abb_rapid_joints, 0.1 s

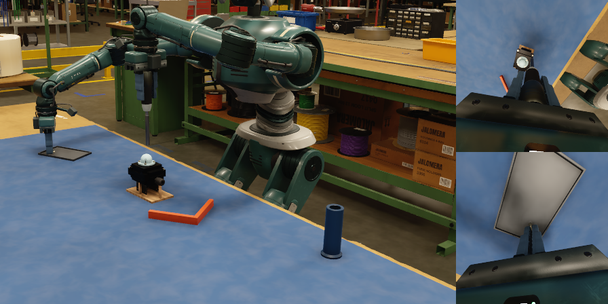R joints 77 53 -97 61 -89 71 -146, 530 -440 775, 0 0 -100, 42 91 0, 4. L joints 100 18 -82 94 -79 100 -2, 427 23 1033, -1 0 -100, -98 -17 1, 34. Torso joints 353. Base. Camera 1268 1432 1377, -60 -74 -30, -78 62 2
T_ROB_R: MoveAbsJ [76.8,52.7,-96.8,61.1,-88.6,71.2,-146.4], vmax, fine, tool0;
T_ROB_R: g_MoveTo 3.8;
T_ROB_L: MoveAbsJ [99.9,18.0,-81.9,94.1,-79.5,100.3,-2.2], vmax, fine, tool0;
T_ROB_L: g_MoveTo 34.0;
Set_torso [353.4];
Set_base [0.0,0.0,0.0];

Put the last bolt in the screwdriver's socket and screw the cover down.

T_ROB_R: MoveAbsJ [76.8,53.0,-96.8,61.7,-88.8,71.2,-146.0], vmax, fine, tool0;
T_ROB_R: g_MoveTo 6.9;
T_ROB_L: MoveAbsJ [100.0,18.0,-81.8,94.1,-79.4,100.3,-2.2], vmax, fine, tool0;
T_ROB_L: g_MoveTo 0.2;
Set_base [0.0,0.2,0.0];
